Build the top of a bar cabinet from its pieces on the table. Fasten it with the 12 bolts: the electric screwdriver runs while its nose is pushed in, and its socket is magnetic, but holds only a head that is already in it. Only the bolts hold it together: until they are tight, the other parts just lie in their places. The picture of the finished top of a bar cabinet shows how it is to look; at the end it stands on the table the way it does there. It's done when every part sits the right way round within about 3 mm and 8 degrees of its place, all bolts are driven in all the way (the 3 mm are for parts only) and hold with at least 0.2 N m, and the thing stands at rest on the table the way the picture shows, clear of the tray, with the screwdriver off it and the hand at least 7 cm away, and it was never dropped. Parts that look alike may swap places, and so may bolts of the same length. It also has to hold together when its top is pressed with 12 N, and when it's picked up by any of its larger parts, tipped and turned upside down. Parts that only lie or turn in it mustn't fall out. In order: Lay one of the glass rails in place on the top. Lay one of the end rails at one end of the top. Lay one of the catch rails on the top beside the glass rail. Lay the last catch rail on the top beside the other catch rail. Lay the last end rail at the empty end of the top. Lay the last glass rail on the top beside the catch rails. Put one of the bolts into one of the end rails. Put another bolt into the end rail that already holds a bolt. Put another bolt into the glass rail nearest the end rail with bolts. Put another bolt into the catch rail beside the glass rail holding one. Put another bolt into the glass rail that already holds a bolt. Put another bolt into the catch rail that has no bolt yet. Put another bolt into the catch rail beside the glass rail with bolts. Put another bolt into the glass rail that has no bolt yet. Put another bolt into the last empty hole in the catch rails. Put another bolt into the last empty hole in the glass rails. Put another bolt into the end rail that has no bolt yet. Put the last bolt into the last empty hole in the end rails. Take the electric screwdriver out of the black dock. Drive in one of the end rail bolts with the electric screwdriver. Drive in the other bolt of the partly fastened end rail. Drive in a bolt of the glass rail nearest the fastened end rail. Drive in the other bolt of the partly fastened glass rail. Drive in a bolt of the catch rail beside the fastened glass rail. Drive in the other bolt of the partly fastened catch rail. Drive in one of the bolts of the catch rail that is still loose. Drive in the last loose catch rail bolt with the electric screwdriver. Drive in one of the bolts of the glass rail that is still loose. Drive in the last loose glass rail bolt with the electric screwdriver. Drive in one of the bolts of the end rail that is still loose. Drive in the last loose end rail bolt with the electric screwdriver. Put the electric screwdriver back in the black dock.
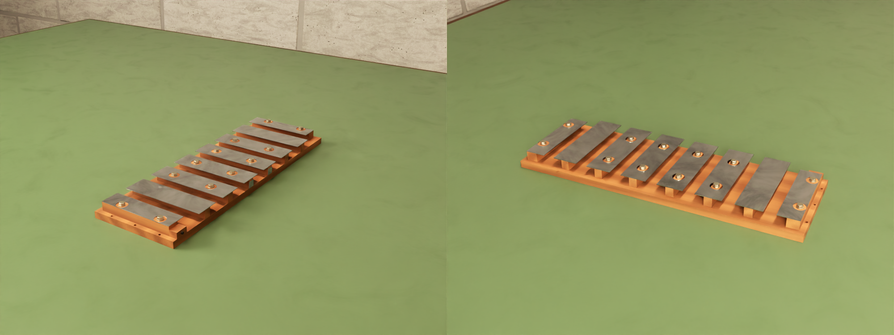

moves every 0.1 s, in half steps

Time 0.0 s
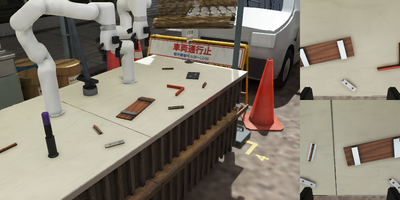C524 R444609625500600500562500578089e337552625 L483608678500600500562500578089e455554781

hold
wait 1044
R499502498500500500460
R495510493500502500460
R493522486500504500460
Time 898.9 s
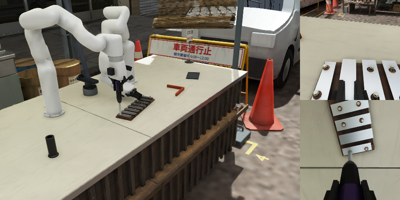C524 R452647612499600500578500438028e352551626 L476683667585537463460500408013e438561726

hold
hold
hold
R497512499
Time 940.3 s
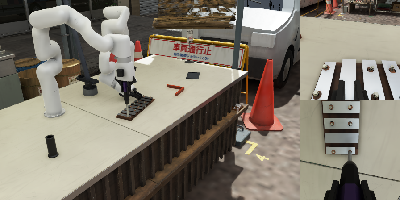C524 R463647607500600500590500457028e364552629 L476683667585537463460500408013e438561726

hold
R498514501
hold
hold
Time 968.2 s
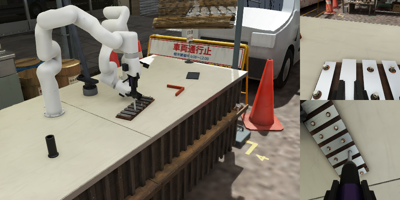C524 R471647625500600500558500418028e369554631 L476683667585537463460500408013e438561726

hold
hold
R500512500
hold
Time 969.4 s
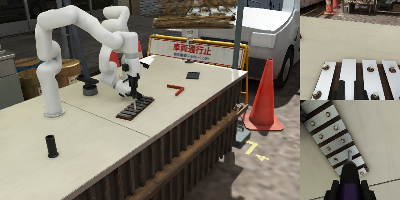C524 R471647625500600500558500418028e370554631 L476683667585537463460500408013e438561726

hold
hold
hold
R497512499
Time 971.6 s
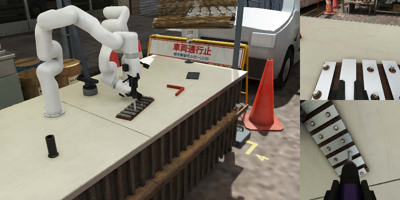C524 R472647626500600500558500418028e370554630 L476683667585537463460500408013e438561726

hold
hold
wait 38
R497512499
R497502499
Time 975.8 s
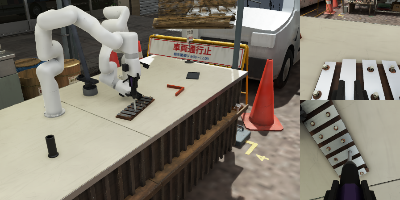C524 R471647626500600500558500418028e370554629 L476683667585537463460500408013e438561726

R497490499
R499472498
R497462499
R496462501500496500500
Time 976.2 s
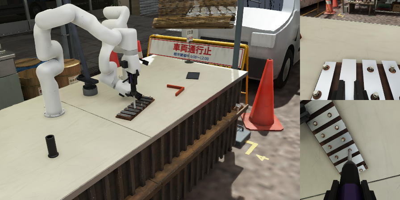C524 R471642626501600500558499418028e367553630 L476683667585537463460500408013e438561726

R488484504500490500500
R474496508500482500500
R464496515500474500500
R460498516500472500500
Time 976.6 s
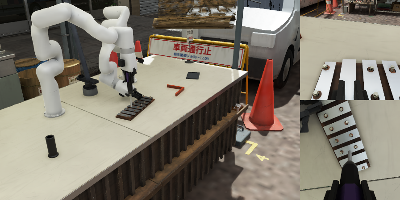C524 R465641628501600500570499428028e362552632 L476683667585537463460500408013e438561726

R460500513500472500500
R471504508500480500500
R482506505501488502500
R492504503
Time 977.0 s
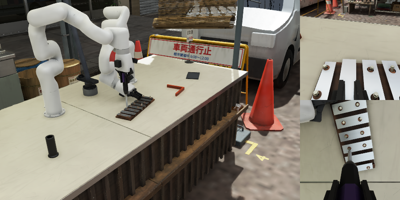C524 R459642629500600500578500438028e356551634 L476683667585537463460500408013e438561726

R498500501500498500500
hold
hold
hold
hold
hold
hold
hold
hold
hold
hold
R500498500
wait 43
R501500502
R503504505
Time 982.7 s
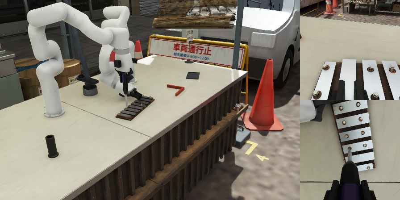C524 R459642630500600500579500438028e356551634 L476683667585537463460500408013e438561726

R506508508
R505506507
hold
R500502500
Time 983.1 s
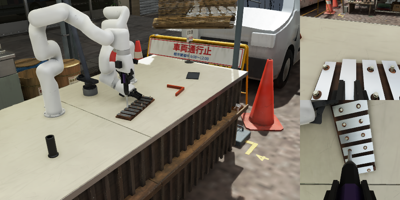C524 R460644631500600500579500438028e357551634 L476683667585537463460500408013e438561726

hold
R498502501
R498500501
R497500502
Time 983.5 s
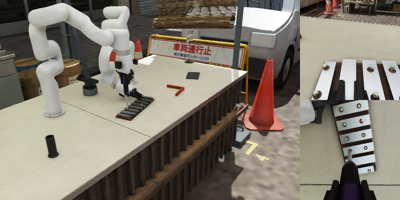C524 R460644631500600500579500438028e357551634 L476683667585537463460500408013e438561726

R496500501
R498500501
R502500499
R506498498
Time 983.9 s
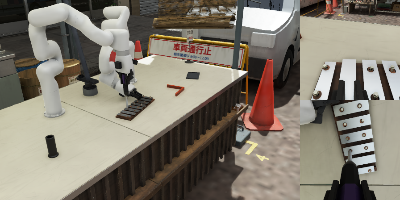C524 R460644631501600500579499438028e357551634 L476683667585537463460500408013e438561726

hold
R503500498
hold
R500500500
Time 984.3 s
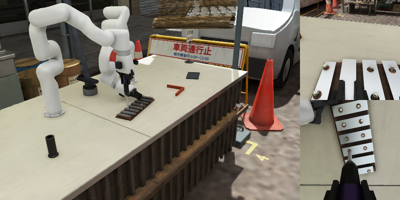C524 R460645631500600500579500438028e358551634 L476683667585537463460500408013e438561726

hold
hold
hold
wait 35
R498500501
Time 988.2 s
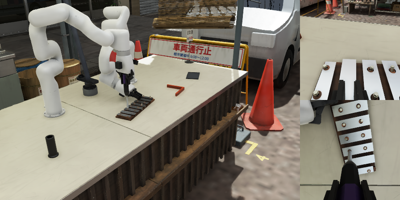C524 R460645631501600500579500438028e358551634 L476683667585537463460500408013e438561726

hold
hold
R500500500
hold
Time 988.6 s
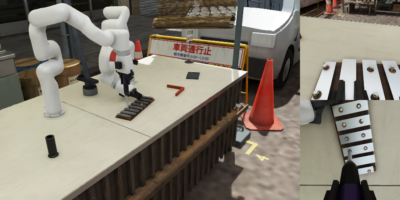C524 R460645631501600500579499438028e358551634 L476683667585537463460500408013e438561726

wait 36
R500504500
R500508500
R498510501
R498510501
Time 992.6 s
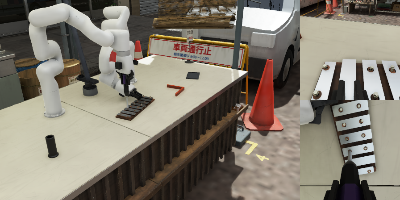C524 R460645631500600500579500438028e358551634 L476683667585537463460500408013e438561726

R498510501
R498510501
R498510501
R498512501
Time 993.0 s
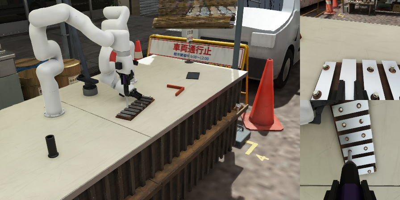C524 R460646631500600500579500438028e358551634 L476683667585537463460500408013e438561726

hold
hold
R498512501
hold
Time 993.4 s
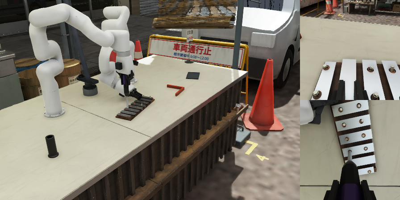C524 R460646631500600500579500438028e358551634 L476683667585537463460500408013e438561726

hold
hold
hold
R497512499
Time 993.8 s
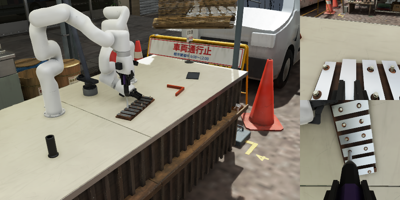C524 R460646631500600500579500438028e358551634 L476683667585537463460500408013e438561726

hold
hold
hold
R498512501
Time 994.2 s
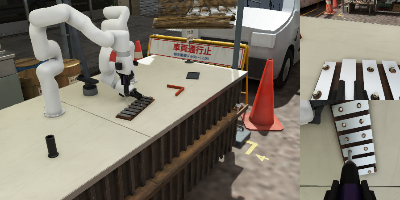C524 R460646631500600500579500438028e358551634 L476683667585537463460500408013e438561726

hold
hold
hold
R498512501
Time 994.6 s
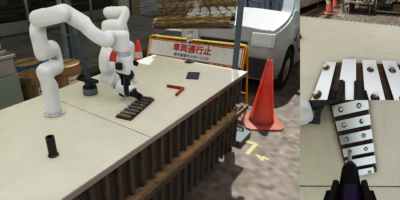C524 R460646631500600500579500438028e359551634 L476683667585537463460500408013e438561726

hold
hold
R497512499
hold
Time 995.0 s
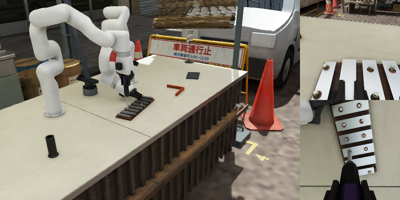C524 R460646631500600500579500438028e359551634 L476683667585537463460500408013e438561726

hold
R498512501
hold
R498512501
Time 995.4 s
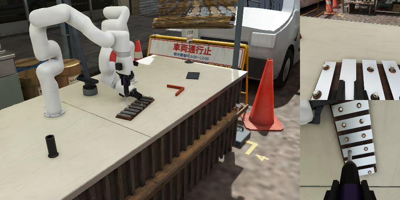C524 R460647631500600500579500438028e359551634 L476683667585537463460500408013e438561726

hold
hold
hold
R497514499
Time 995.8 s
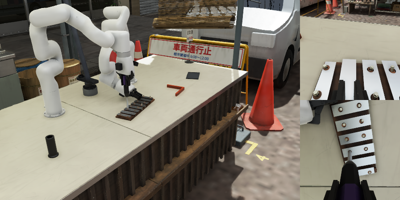C524 R460647631500600500579500438028e359551634 L476683667585537463460500408013e438561726

hold
hold
R498512501
hold
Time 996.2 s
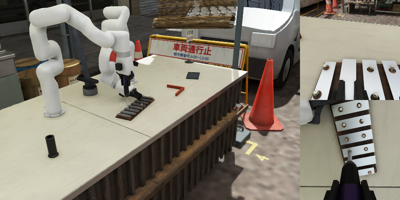C524 R460647631500600500579500438028e359551633 L476683667585537463460500408013e438561726

hold
hold
hold
R497512499
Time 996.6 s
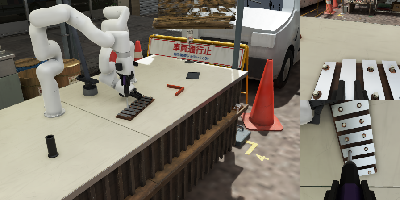C524 R460647631500600500579500438028e359551633 L476683667585537463460500408013e438561726

hold
hold
R498512501
hold
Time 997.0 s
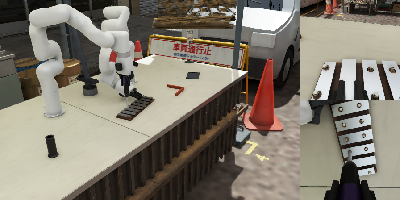C524 R460647631500600500579500438028e359551633 L476683667585537463460500408013e438561726

R498512501
hold
hold
hold
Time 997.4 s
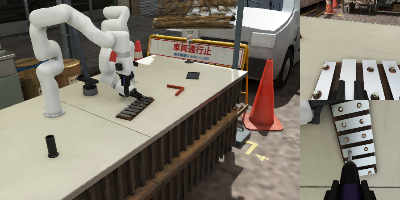C524 R460647631500600500579500438028e359551633 L476683667585537463460500408013e438561726

R497512499
hold
R498512501
R498512501
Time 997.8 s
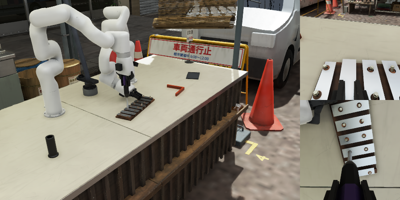C524 R460647631500600500579500438028e359551633 L476683667585537463460500408013e438561726

hold
hold
R497512499
hold
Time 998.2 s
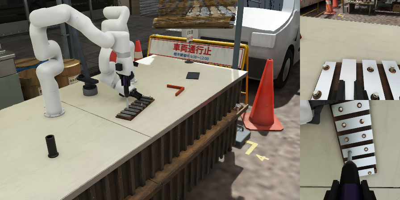C524 R460647631500600500579500439028e359551633 L476683667585537463460500408013e438561726

R497514499
hold
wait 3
R498512501
hold
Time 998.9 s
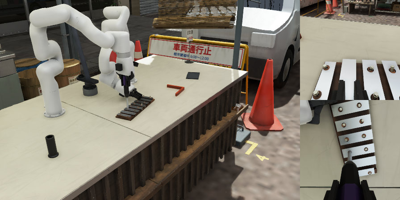C524 R460647631500600500579500438028e359551633 L476683667585537463460500408013e438561726

hold
hold
hold
hold
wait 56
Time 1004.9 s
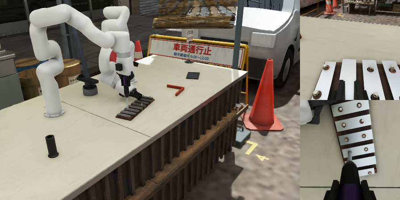C524 R460647631500600500579500438028e359552633 L476683667585537463460500408013e438561726

R497504499
R497494499
R498480501
R501470502
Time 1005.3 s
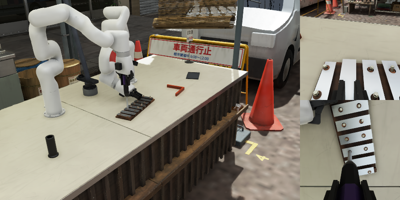C524 R460645631501600500579499438028e358551634 L476683667585537463460500408013e438561726

R502464503501502502500
R503478505501508502500
R504492509500514500500
R507494517500520500500
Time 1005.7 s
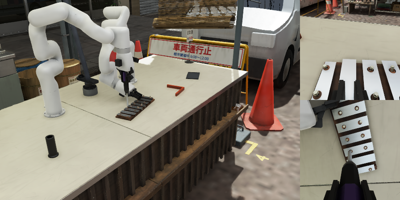C524 R461641633500600500574500433028e357551634 L476683667585537463460500408013e438561726

R510496522500528500500
R511498524500532500500
R511498524499530498500
R508500522499526498500
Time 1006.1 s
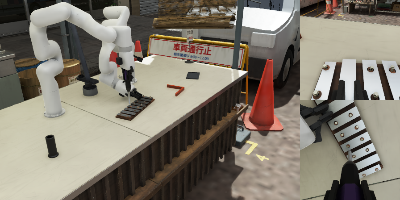C524 R463641638501600500557499418028e359552634 L476683667585537463460500408013e438561726

R505504514500518500500
R503506505500510500500
R502504503500506500500
hold
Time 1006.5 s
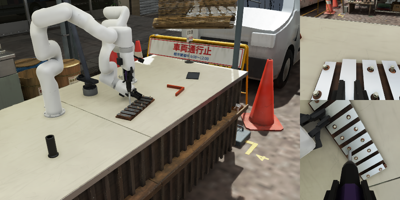C524 R463643639500600499551499414028e360552634 L476683667585537463460500408013e438561726

hold
hold
hold
hold
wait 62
